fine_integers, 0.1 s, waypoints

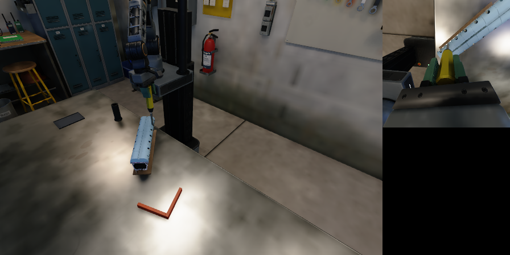R 355 346 1040, -5 20 -98, 97 26 1, 30. Base. Camera 835 1017 1476, -60 -51 -62, -66 75 2
35476,34551,104036,-18112,-23615,-1926,2955,0,0,0

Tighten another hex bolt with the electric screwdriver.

35466,34569,103584,-18052,-23689,-1945,1494,2,1,-6
